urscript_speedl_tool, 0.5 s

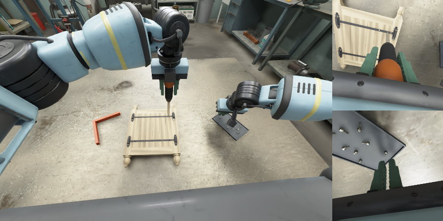R 278 474 355, 4 94 34, -99 0 12, 7. L 11 310 335, 0 100 0, 100 0 2, 37. Base. Head -5 52. Camera 1270, 0 79 62, 100 0 0

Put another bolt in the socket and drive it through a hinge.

speedl(in_tool([0.012, 0.002, 0.034, 0.02, 0.01, 0.06]), a=5) # right
rq_move(235) # right
speedl(in_tool([0.004, 0.001, 0.019, 0.00, 0.00, 0.00]), a=5) # left
rq_move(255) # left
set_base([0.000, 0.000, 0.000])
set_head([0.00, 0.00])
